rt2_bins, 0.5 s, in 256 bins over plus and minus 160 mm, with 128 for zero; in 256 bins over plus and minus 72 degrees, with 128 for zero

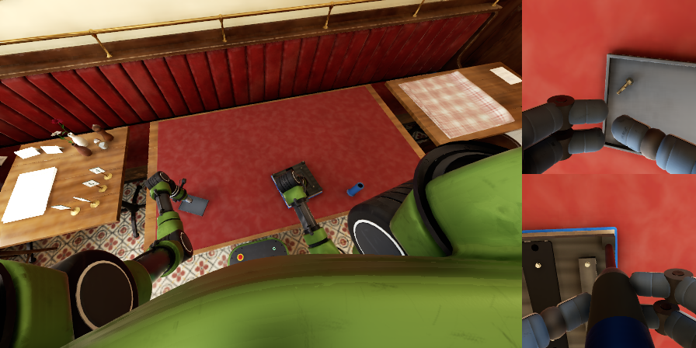R 346 -239 905, -1 2 -100, -26 96 3, 17, tips 0 -16 126, 12 22 130, -12 15 129. L 493 347 800, 13 22 -97, -48 -84 -26, 3, tips 0 11 130, 12 -9 131, -12 -9 131. Base. Camera 91 -12 1738, 43 -10 -89, -23 -97 0

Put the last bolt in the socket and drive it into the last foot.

0 128 128 128 128 128 128 249 128 128 128 128 128 128 128 128 128 131 125 107 128 129 131 249 128 128 128 128 128 128 128 128 128 128 128 128
